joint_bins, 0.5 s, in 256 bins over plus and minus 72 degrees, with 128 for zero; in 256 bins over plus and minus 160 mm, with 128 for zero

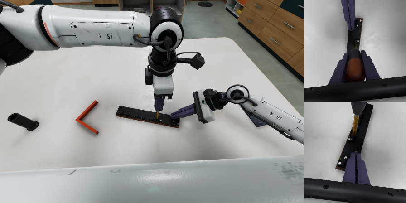R joints 22 57 -42 114 -89 58 -54, 382 -120 32, 7 71 -70, 100 -9 1, 2. L joints 97 7 -93 97 -84 87 0, 377 -41 155, 0 0 -100, -100 0 0, 32. Torso joints 325. Base. Camera 139 -3 522, 56 -3 -83, -5 -100 0

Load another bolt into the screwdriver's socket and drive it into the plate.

128 128 128 128 128 128 128 0 128 128 128 128 128 128 128 44 128 128 128 128
